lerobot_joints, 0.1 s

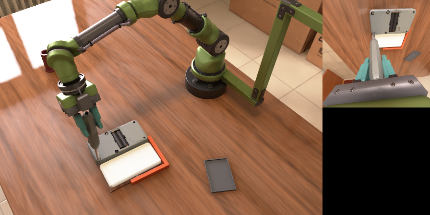R joints 2 39 5 62 -11 96 -124, 523 81 207, -2 36 -93, -100 -4 0, 34. Camera 687 625 912, -39 -52 -76, -80 59 0
{"j1.pos": 2.4, "j2.pos": 38.9, "j3.pos": 4.9, "j4.pos": 61.7, "j5.pos": -10.9, "j6.pos": 96.3, "j7.pos": -123.6, "grip.pos": 36}

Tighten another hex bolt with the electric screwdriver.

{"j1.pos": 2.3, "j2.pos": 38.9, "j3.pos": 4.8, "j4.pos": 62.5, "j5.pos": -10.7, "j6.pos": 95.4, "j7.pos": -123.3, "grip.pos": 25}
